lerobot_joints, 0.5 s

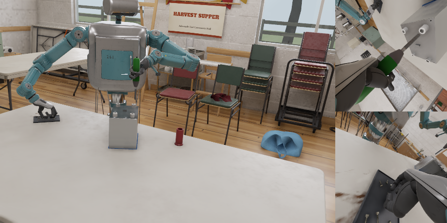R joints 9 52 -17 75 97 -78 -105, 331 -388 765, 0 7 -100, -2 100 7, 2, tips 17 34 106, 18 60 108, 6 43 74. L joints 59 51 -61 122 24 -37 -47, 568 134 1113, 99 2 -16, 2 98 22, 0, tips 18 -62 117, 21 -67 124, 5 -37 119. Torso joints 350. Base. Camera 2086 132 1459, -94 10 -33, 9 99 7
{"right_j1.pos": 8.6, "right_j2.pos": 52.1, "right_j3.pos": -17.0, "right_j4.pos": 74.9, "right_j5.pos": 96.7, "right_j6.pos": -77.8, "right_j7.pos": -105.2, "right_grip.pos": 3, "right_thumb_x.pos": 17.3, "right_thumb_y.pos": 34.3, "right_thumb_z.pos": 106.0, "right_index_x.pos": 18.2, "right_index_y.pos": 60.4, "right_index_z.pos": 107.9, "right_middle_x.pos": 6.2, "right_middle_y.pos": 43.1, "right_middle_z.pos": 74.3, "left_j1.pos": 59.4, "left_j2.pos": 51.3, "left_j3.pos": -60.9, "left_j4.pos": 121.8, "left_j5.pos": 24.4, "left_j6.pos": -36.8, "left_j7.pos": -47.4, "left_grip.pos": 0, "left_thumb_x.pos": 18.1, "left_thumb_y.pos": -61.8, "left_thumb_z.pos": 116.7, "left_index_x.pos": 21.0, "left_index_y.pos": -67.2, "left_index_z.pos": 123.6, "left_middle_x.pos": 5.0, "left_middle_y.pos": -37.2, "left_middle_z.pos": 119.2, "t1.pos": 350.4, "forward.pos": 0.0, "left.pos": 0.0, "turn_left.pos": 0.0}

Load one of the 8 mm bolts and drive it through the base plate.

{"right_j1.pos": 9.4, "right_j2.pos": 51.0, "right_j3.pos": -17.6, "right_j4.pos": 72.8, "right_j5.pos": 96.1, "right_j6.pos": -77.7, "right_j7.pos": -106.6, "right_grip.pos": 3, "right_thumb_x.pos": 17.3, "right_thumb_y.pos": 34.1, "right_thumb_z.pos": 106.1, "right_index_x.pos": 18.1, "right_index_y.pos": 60.4, "right_index_z.pos": 108.0, "right_middle_x.pos": 6.2, "right_middle_y.pos": 43.2, "right_middle_z.pos": 74.4, "left_j1.pos": 59.7, "left_j2.pos": 51.3, "left_j3.pos": -61.0, "left_j4.pos": 121.9, "left_j5.pos": 25.1, "left_j6.pos": -37.1, "left_j7.pos": -47.4, "left_grip.pos": 0, "left_thumb_x.pos": 21.1, "left_thumb_y.pos": -76.8, "left_thumb_z.pos": 107.7, "left_index_x.pos": 20.2, "left_index_y.pos": -50.9, "left_index_z.pos": 117.7, "left_middle_x.pos": 5.0, "left_middle_y.pos": -34.2, "left_middle_z.pos": 118.2, "t1.pos": 350.5, "forward.pos": 0.0, "left.pos": 0.0, "turn_left.pos": 0.0}
